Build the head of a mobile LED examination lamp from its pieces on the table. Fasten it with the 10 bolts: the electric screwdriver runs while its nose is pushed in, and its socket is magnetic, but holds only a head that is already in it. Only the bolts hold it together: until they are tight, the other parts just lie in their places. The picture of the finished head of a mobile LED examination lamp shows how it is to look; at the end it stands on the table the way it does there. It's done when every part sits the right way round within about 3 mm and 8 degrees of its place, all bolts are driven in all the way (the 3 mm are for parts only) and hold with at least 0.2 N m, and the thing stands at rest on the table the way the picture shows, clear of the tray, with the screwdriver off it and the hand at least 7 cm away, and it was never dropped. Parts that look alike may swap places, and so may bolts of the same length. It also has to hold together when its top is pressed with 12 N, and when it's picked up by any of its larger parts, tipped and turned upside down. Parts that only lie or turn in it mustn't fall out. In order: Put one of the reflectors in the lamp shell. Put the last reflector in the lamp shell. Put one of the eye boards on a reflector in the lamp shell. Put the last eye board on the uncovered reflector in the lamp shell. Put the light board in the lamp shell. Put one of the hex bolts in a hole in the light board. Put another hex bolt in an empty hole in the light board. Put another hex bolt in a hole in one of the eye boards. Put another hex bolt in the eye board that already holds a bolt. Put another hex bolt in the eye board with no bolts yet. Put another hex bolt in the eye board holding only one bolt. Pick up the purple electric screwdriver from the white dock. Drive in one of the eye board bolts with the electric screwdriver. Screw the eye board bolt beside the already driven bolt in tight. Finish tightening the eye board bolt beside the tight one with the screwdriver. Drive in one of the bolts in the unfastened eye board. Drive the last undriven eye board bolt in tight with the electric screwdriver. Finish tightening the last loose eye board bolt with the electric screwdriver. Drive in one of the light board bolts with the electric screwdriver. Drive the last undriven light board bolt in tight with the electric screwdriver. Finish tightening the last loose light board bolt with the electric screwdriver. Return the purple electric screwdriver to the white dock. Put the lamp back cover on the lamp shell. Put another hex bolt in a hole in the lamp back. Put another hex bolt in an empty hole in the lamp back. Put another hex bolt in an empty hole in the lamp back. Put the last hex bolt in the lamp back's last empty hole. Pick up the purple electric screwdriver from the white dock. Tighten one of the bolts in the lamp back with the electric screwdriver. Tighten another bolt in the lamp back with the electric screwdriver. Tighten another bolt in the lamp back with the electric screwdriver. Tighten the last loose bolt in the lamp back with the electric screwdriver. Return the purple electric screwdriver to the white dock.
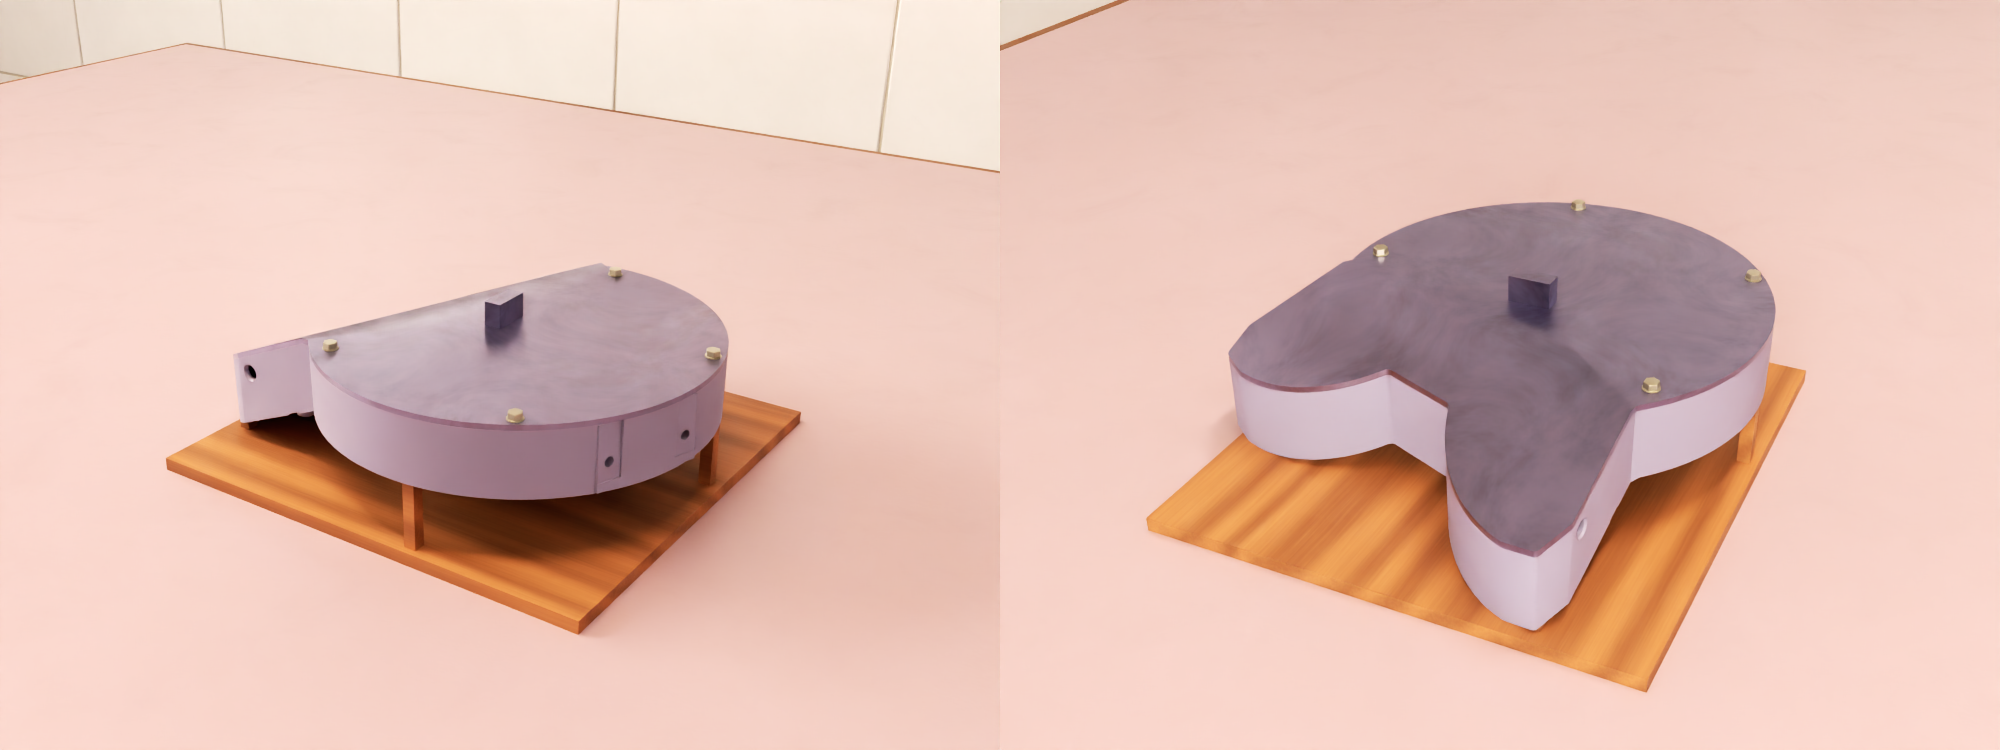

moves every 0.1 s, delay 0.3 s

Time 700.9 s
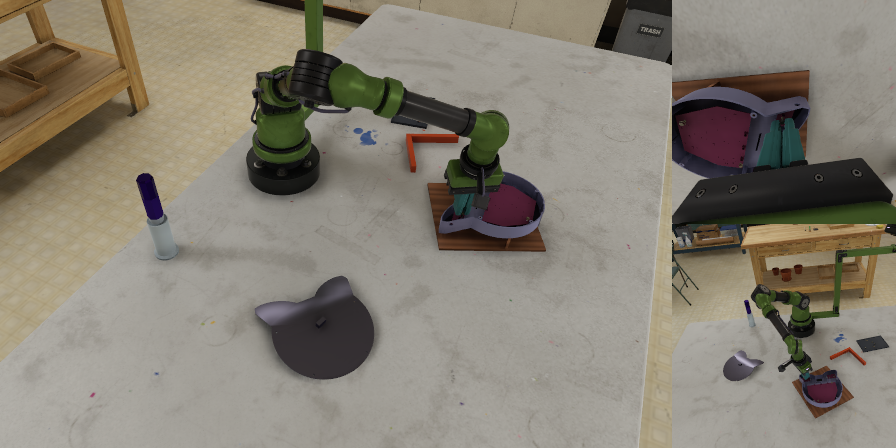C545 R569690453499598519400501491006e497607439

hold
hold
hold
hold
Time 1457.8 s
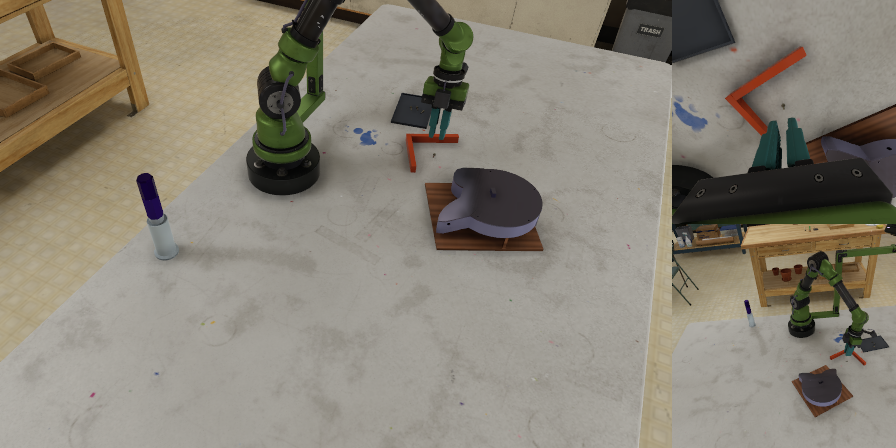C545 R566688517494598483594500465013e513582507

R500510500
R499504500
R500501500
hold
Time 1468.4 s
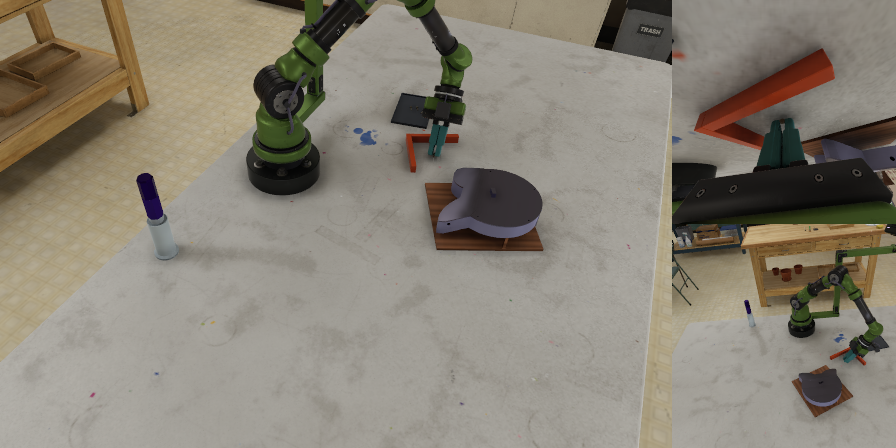C545 R566701515481582446594500466006e528597524

R497479496514499498500
R495487495516498497500
R495493494517498497500
R495496495518497497500
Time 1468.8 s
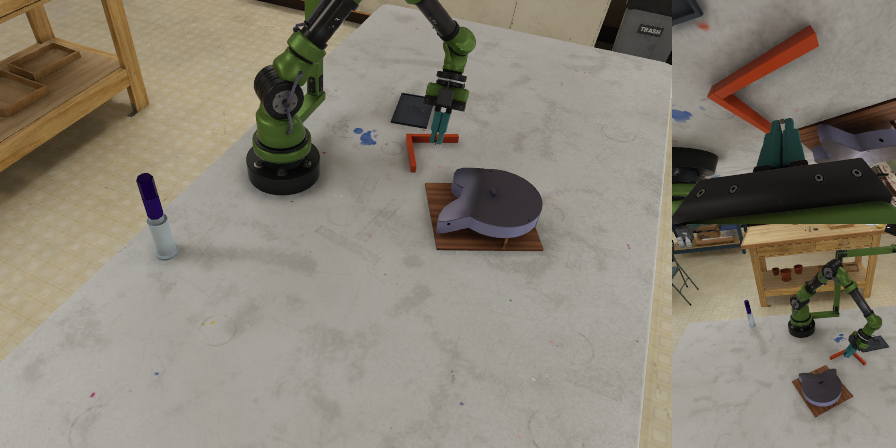C545 R565691514482587453594502467006e521590519

R494497494518496496500
R492497493517496496500
R490496491516494496500
R488494489515492496500
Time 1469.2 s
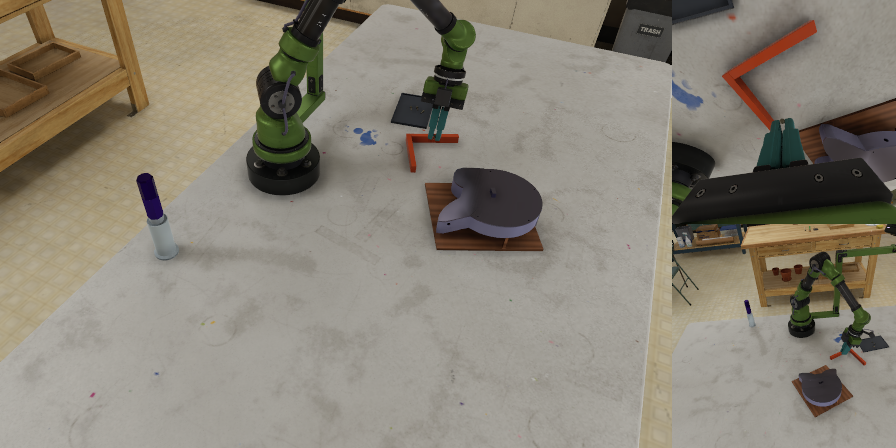C545 R563687512488596477596505471006e512582509

R487493487515492497500
R489494488516492499500
R491496490517493500500
R492497493518495499500
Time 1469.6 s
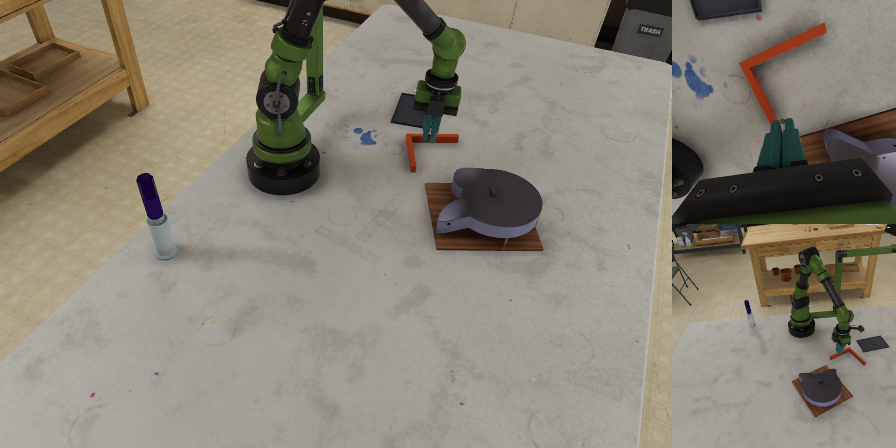C545 R559685508496600500598504482006e502577501

R494498494518496498500
R495499495517497498500
R495501495517497498500
R495503495518497498500
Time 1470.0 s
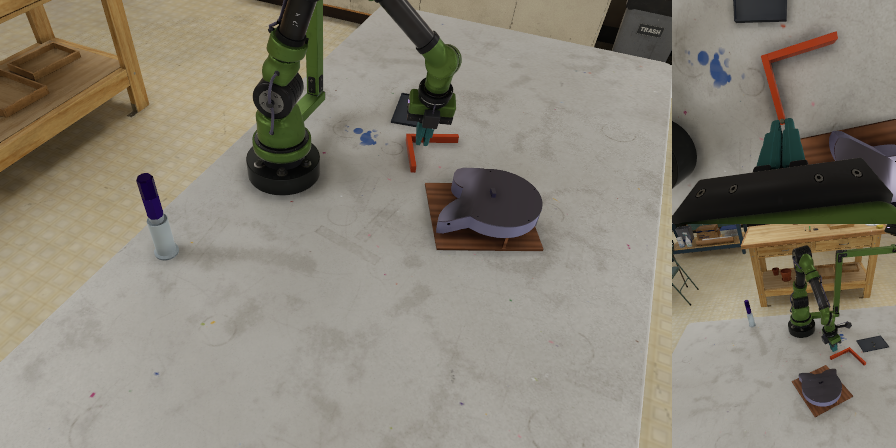C545 R554683504497597526600505492006e498576495

R496507496518498498500e513510473
R497513496516499497500
R497521497512499497500
R498525498507499499500
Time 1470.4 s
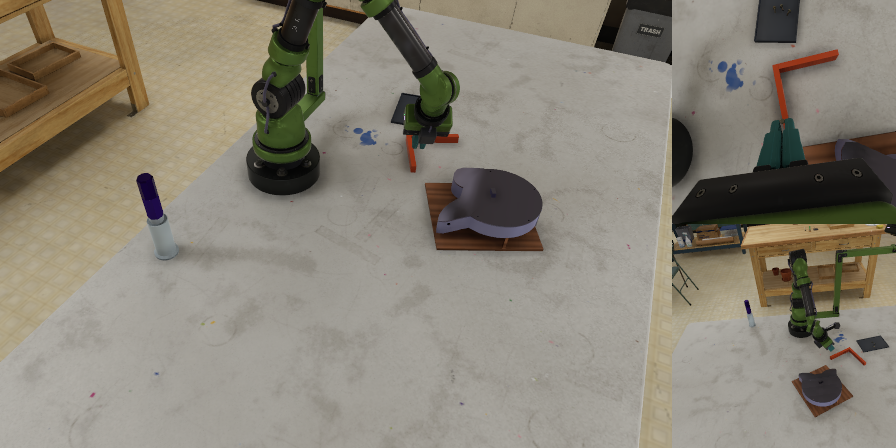C545 R552683502499586550600503498006e501578488

R499523499503500500500
R500517500
R500509500
hold
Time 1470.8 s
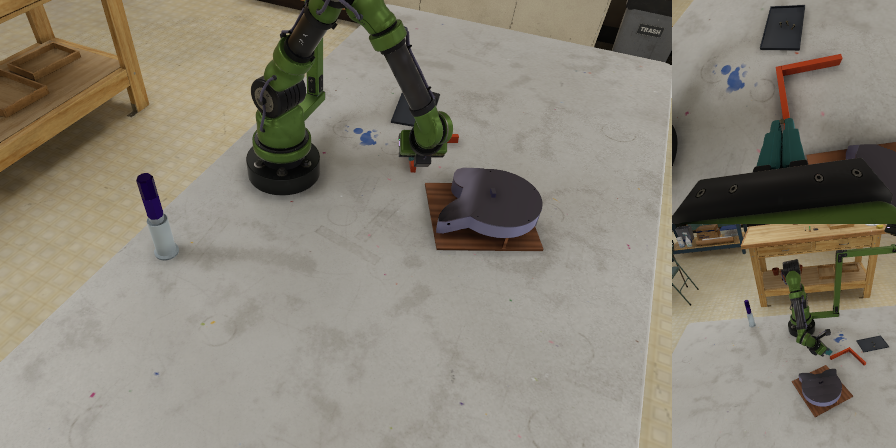C545 R551690500501576565600500499006e508584476

hold
R500500500
hold
hold
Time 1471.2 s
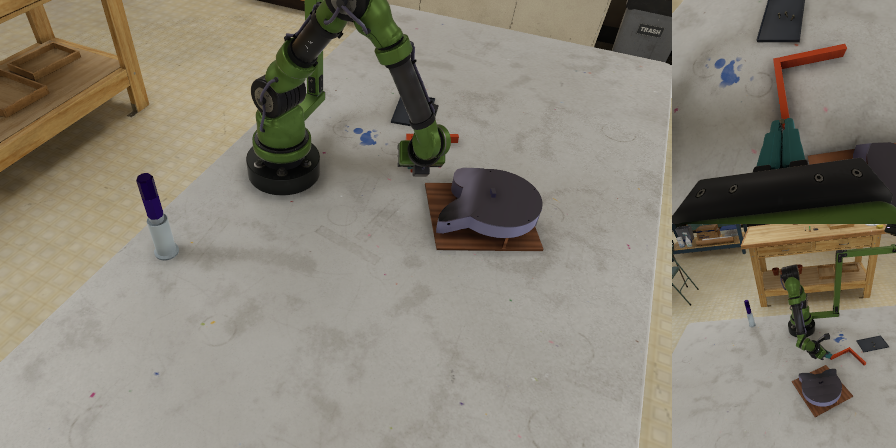C545 R551696500501575566600500499006e511587473

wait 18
R500504500
R500508500500499499500
R500508500
R500505500500500500500
R501503500
R501503500
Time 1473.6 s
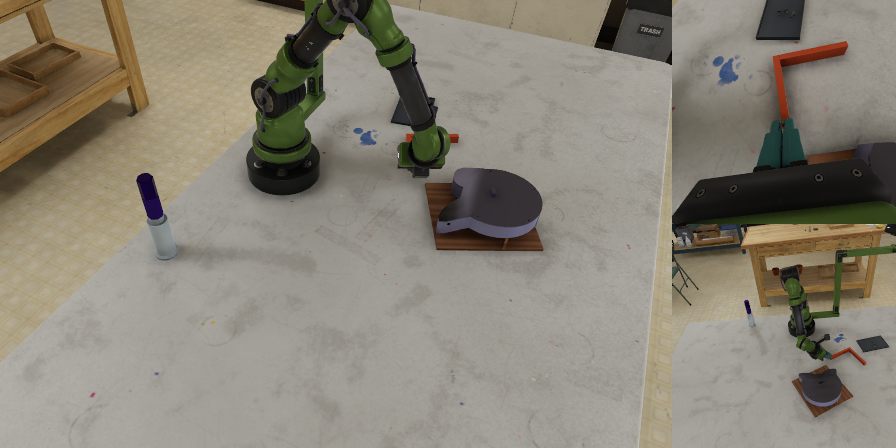C545 R551698500501575566600499500006e512588473

hold
hold
hold
hold
